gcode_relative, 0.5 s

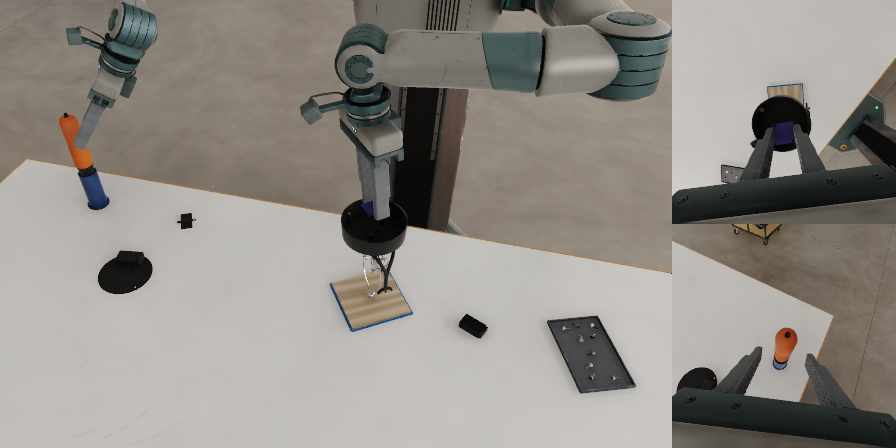R 436 -630 954, 20 -53 -82, -94 -34 0, 76. L 558 0 994, 1 11 -99, -79 -61 -8, 33. Base. Camera 1274 125 1626, -71 -19 -68, -26 97 -1

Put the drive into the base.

T2 G91 G1 X1.6 Y-0.9 Z-18.0 A-0.1 B0.2 C-1.3 S23.3
